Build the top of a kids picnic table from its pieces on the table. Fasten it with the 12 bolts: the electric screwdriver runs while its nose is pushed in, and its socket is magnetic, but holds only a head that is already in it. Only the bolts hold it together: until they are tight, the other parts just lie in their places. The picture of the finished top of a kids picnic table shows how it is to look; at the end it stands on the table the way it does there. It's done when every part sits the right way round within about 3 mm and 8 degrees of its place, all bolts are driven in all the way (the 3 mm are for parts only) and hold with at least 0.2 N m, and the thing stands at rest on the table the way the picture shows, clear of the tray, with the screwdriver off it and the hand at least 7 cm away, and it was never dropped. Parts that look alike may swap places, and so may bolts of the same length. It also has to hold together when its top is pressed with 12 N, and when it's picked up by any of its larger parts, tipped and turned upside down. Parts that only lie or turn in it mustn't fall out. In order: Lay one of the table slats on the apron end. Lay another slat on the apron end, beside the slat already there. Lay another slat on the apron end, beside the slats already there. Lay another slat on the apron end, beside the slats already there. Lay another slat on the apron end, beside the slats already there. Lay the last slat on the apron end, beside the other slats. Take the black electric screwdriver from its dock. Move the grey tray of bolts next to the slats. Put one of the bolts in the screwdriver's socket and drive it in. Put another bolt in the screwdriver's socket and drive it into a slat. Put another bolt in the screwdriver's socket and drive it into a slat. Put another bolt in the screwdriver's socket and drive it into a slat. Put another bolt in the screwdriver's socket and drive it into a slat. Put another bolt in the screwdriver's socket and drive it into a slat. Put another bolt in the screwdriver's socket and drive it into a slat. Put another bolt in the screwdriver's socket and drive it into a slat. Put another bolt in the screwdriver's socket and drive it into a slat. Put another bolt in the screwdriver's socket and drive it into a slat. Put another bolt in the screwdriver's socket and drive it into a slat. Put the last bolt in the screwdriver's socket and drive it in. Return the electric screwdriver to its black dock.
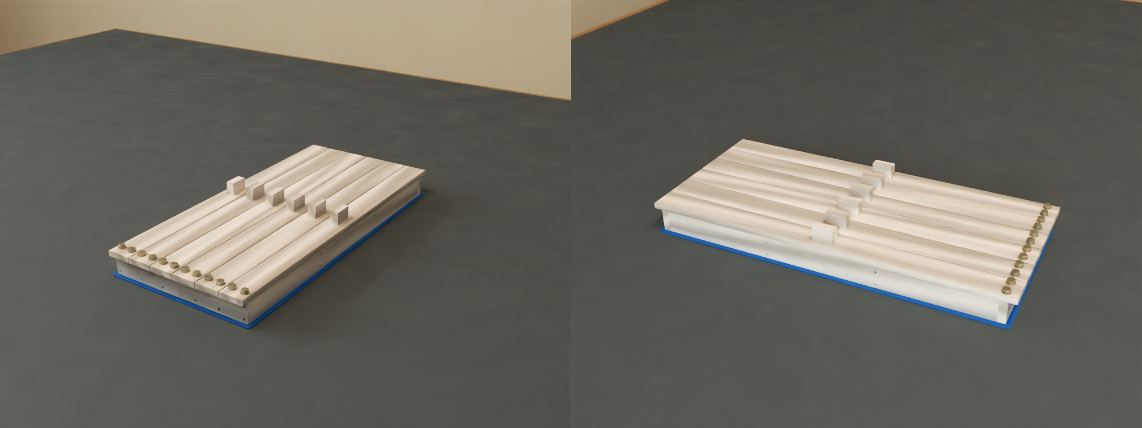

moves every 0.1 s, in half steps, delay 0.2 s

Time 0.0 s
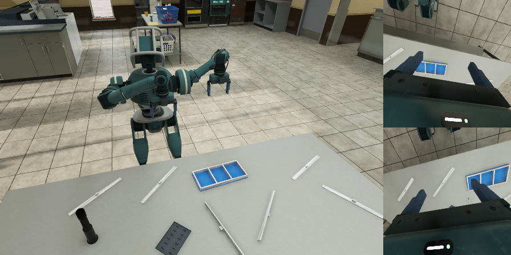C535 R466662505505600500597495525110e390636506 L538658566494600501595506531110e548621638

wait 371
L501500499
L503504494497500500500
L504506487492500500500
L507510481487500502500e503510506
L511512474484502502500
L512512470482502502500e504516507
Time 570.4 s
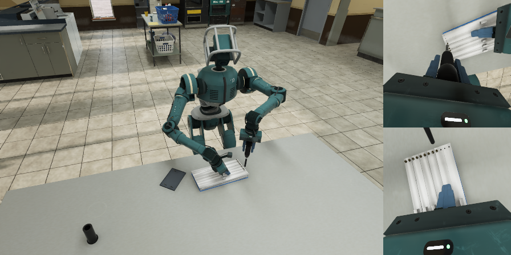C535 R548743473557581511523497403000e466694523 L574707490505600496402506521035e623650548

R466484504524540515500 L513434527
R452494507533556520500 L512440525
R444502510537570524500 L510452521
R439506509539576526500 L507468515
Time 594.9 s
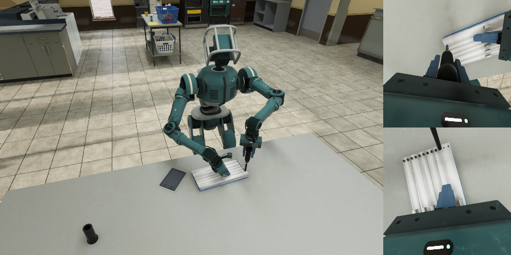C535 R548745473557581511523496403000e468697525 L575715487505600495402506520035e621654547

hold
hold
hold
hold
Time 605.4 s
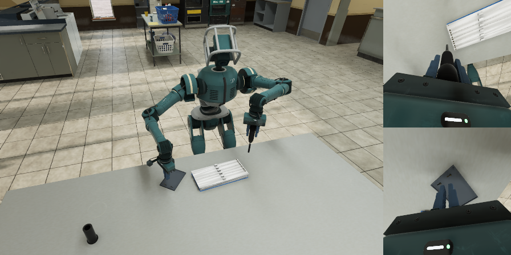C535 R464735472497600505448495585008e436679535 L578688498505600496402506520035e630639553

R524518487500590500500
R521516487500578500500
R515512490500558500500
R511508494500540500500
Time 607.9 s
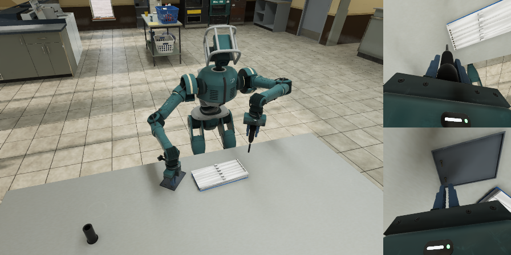C535 R478741463502600504543495590008e444685530 L578688498505600496402506520035e630639553

R499528501500506500500
R499526501
R499520501500502500500
R500514500
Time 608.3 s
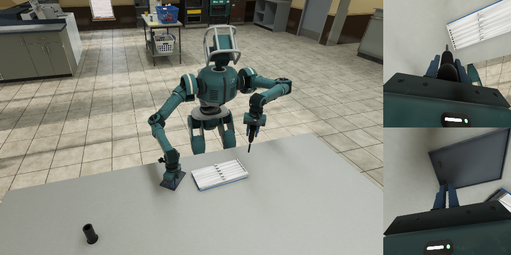C535 R478746463503600504546495588008e445686530 L578688498505600496402506520035e630639553

R503508500
R501504501
hold
hold
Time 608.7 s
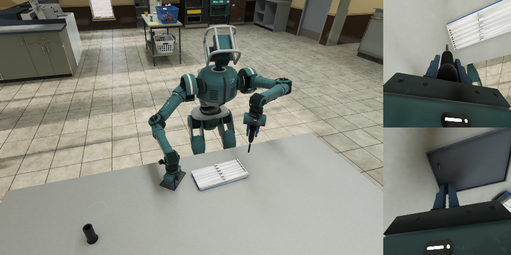C535 R478749463503600504547495588008e445687531 L578688498505600496402506520035e630639553

R500500500500500500492
hold
hold
hold
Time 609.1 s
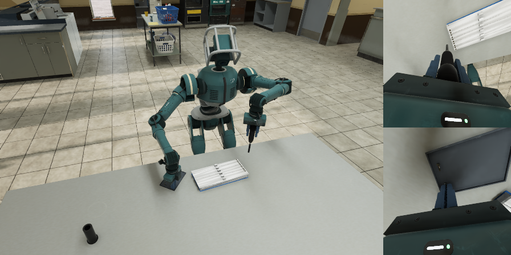C535 R478749463503600504547495588002e445687531 L578688498505600496402506520035e630639553

hold
hold
hold
hold
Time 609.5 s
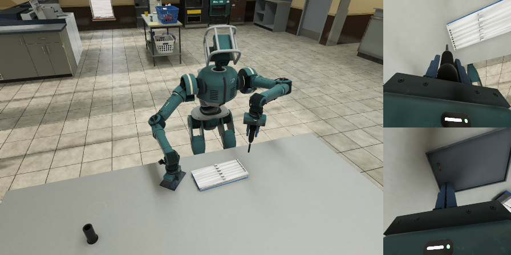C535 R478749463503600504547495588002e445687531 L578688498505600496402506520035e630639553

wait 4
R500496500
R500490500
R500482500
R501474501500496500500
R510470504500486494500
R523472508501472490500
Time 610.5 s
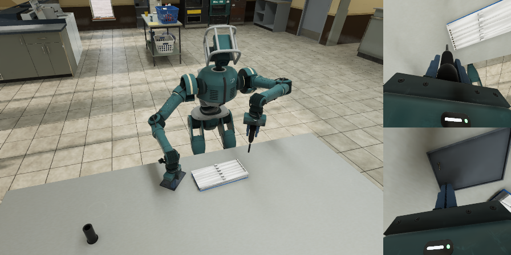C535 R478746463503600504547495588002e445687531 L578688498505600496402506520035e630639553

R541480514501452482500
R556484520499434475500
R566488524496422469500
R571490526493416466500
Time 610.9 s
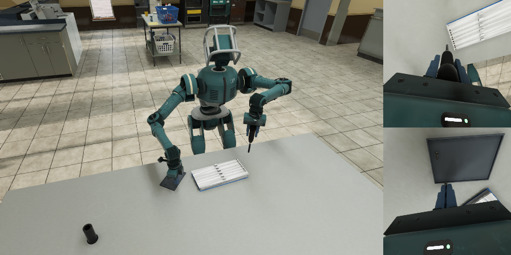C535 R484741467511599507521491597002e443685531 L578688498505600496402506520035e630639553

R574492526488414464500
R574492526483416462500
R574490526479418461500
R574490526473420458500
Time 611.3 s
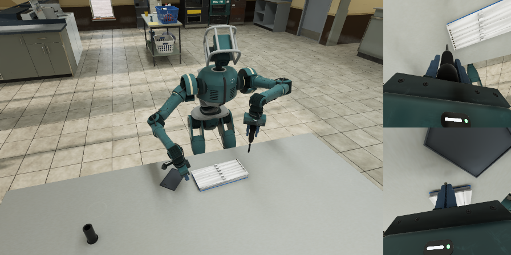C535 R495738475529595513460500592002e444687532 L578688498505600496402506520035e630639553

R573488525468422458500
R571488526463424457500
R571486526459428456500e516532509
R571486526456430453500
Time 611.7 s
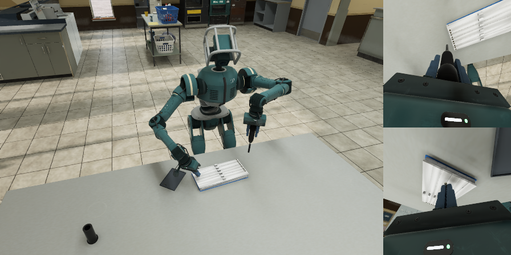C535 R506737480548586517421533552002e445691532 L578688498505600496402506520035e630639553

R571486526452434452500
R570486525449438452500
R570486525444442452500
R569486526441446452500
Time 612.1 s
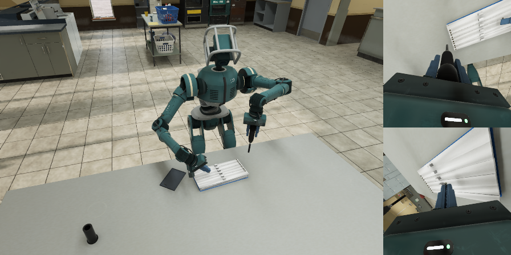C535 R519738484566573520427568494002e449697534 L578688498505600496402506520035e630639553

R569486526438450449500
R567486525436454448500
R569486524434458448500
R570486525431462448500 L499498499
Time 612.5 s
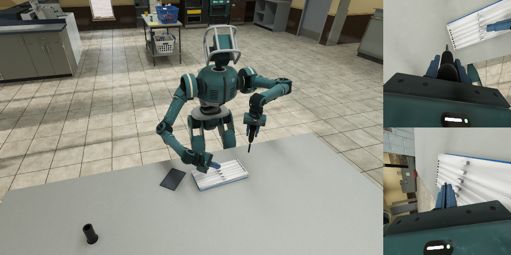C535 R534737485581555520466573441002e454705537 L578688498505600496402506520035e630639553

R570486525429468447500 L493500499
R567486525429474447500 L484500499
R564486522437480454500 L476502499
R563488521450486463500 L470502497
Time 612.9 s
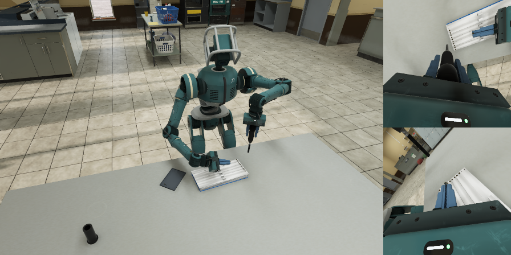C535 R552735486592531522509538408002e463713540 L577688498505600496402506520035e630639553

R557494518468492475500 L469502498
R546496516483498486500 L470502499
R531498510 L477502498
R519500507497500500500 L487500499
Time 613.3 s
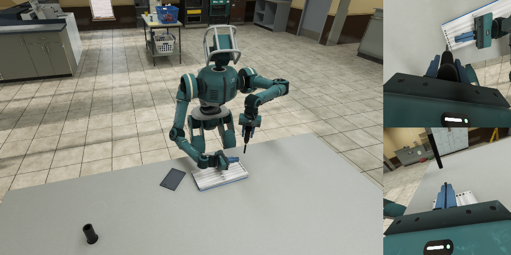C535 R566731489596515523523504403002e473718543 L571689497505600496402506520035e625639551

R509500503 L494500500
hold
hold
hold
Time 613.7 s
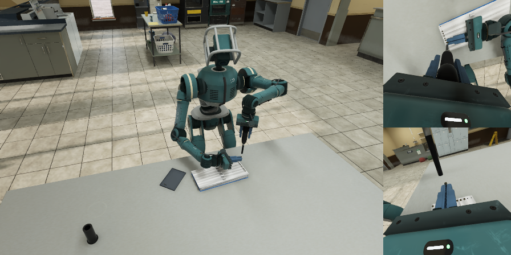C535 R570731490596515522523502403002e476719543 L569689497505600496402506520035e623639550

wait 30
L499500499
L498504496
L497512494
L498516493
L498518493
